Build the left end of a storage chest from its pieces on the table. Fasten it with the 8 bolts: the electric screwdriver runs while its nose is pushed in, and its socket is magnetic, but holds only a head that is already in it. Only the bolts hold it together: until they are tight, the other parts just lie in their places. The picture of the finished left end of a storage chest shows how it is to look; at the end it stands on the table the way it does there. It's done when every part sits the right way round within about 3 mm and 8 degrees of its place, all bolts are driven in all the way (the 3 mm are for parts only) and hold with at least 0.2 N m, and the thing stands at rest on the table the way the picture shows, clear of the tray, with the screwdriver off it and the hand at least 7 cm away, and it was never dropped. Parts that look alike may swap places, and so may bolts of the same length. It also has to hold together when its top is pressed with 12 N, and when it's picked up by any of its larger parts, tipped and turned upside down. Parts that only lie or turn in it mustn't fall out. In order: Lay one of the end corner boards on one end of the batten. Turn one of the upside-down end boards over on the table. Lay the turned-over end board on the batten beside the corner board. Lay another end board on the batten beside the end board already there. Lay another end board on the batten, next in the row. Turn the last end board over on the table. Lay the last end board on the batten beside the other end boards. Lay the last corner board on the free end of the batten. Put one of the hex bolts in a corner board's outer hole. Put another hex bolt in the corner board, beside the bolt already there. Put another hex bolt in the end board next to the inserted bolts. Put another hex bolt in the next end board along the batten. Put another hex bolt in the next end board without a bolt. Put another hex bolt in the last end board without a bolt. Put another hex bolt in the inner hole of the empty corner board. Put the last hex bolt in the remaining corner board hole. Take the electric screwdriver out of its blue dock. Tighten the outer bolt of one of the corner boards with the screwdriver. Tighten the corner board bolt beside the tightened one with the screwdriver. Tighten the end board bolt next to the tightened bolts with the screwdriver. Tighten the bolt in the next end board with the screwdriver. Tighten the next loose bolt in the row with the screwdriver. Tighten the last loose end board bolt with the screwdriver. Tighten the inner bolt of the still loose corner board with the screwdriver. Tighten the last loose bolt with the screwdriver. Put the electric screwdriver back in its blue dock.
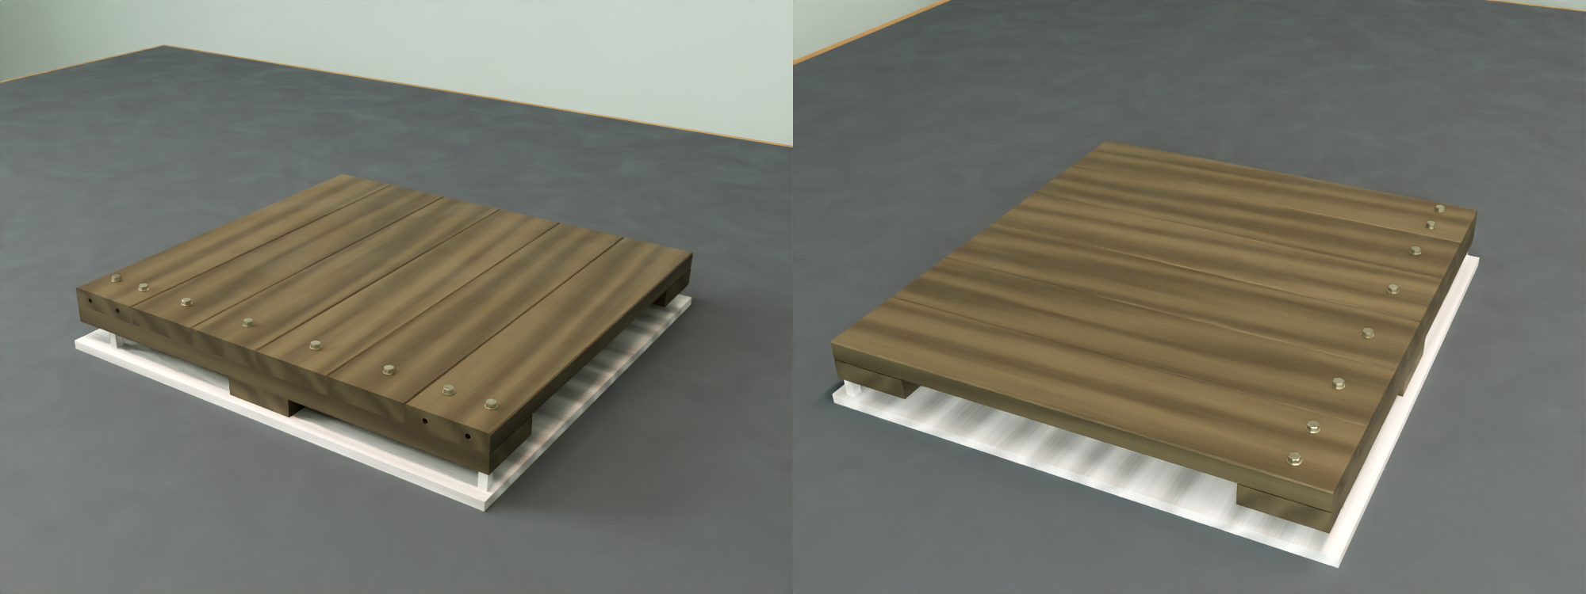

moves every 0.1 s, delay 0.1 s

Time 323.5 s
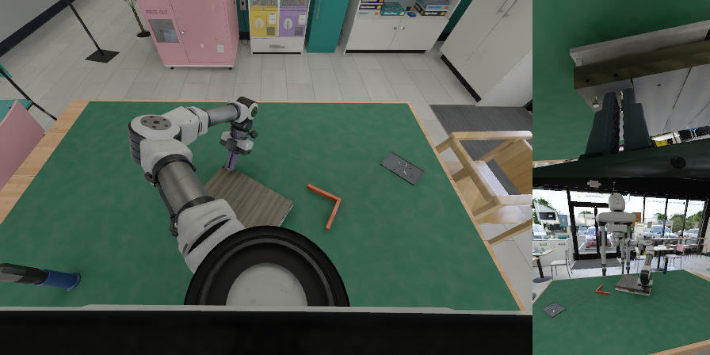C558 R464665362469579447586499449006e444580320

hold
hold
hold
hold
hold
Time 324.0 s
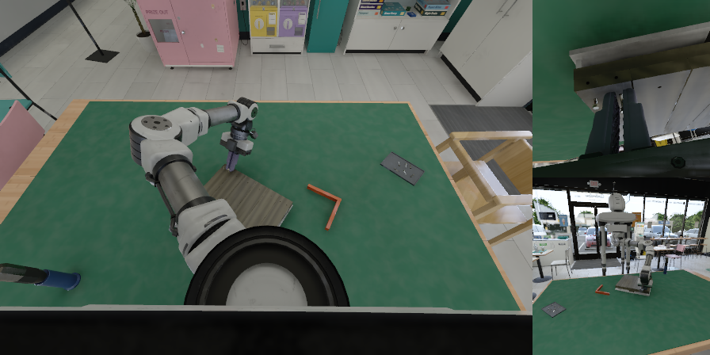C558 R464666362469579447586499449006e444580320

hold
hold
hold
R500500500500500500515
R500500500500500500507
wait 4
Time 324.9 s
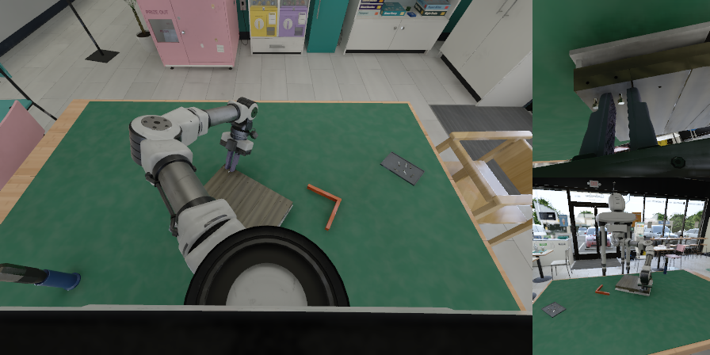C558 R464666362469579447586499449013e444580320

hold
hold
hold
hold
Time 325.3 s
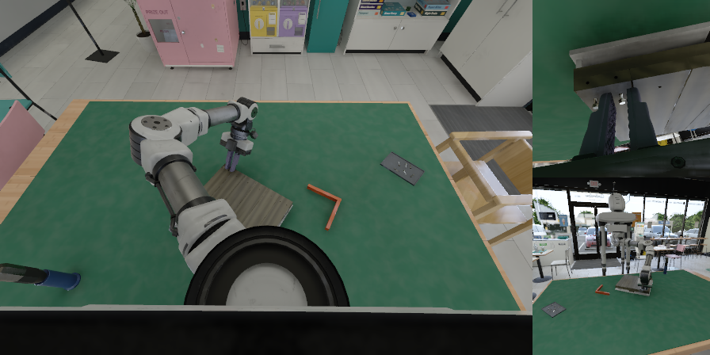C558 R464666362469579447586499449013e444580320

hold
hold
hold
hold
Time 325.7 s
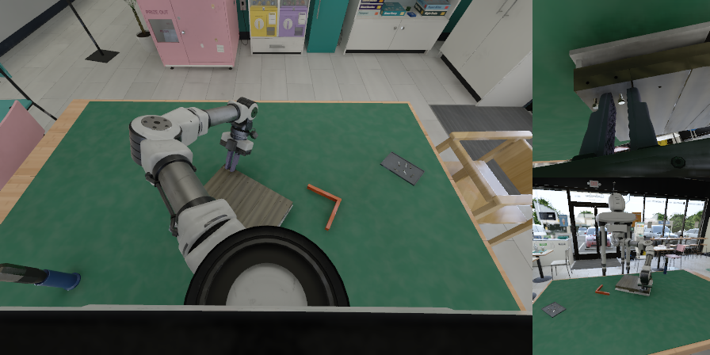C558 R464666362469579447586499449013e444580320

hold
hold
hold
hold
